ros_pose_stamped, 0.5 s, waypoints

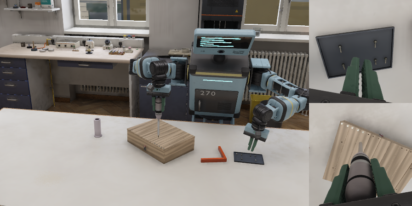R 583 -291 1031, 0 1 -100, -8 -100 -1, 33. L 535 182 829, -8 -14 -99, -34 -93 16, 6. Base. Camera 2054 -69 1643, -92 -15 -37, -17 99 1
right_pose: {position: {x: 0.5831, y: -0.2908, z: 1.0310}, orientation: {x: -0.999, y: 0.041, z: 0.001, w: 0.003}}
right_gripper: {position: 0.0328}
left_pose: {position: {x: 0.5352, y: 0.1817, z: 0.8288}, orientation: {x: 0.981, y: -0.174, z: -0.026, w: 0.076}}
left_gripper: {position: 0.0064}
base: {forward: 0.0000, left: 0.0000, turn_left: 0.000}

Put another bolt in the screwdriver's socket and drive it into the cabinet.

right_pose: {position: {x: 0.5883, y: -0.3183, z: 1.0155}, orientation: {x: -0.999, y: 0.042, z: 0.001, w: 0.001}}
right_gripper: {position: 0.0000}
left_pose: {position: {x: 0.5319, y: 0.2119, z: 0.7992}, orientation: {x: 0.999, y: -0.033, z: -0.039, w: -0.001}}
left_gripper: {position: 0.0082}
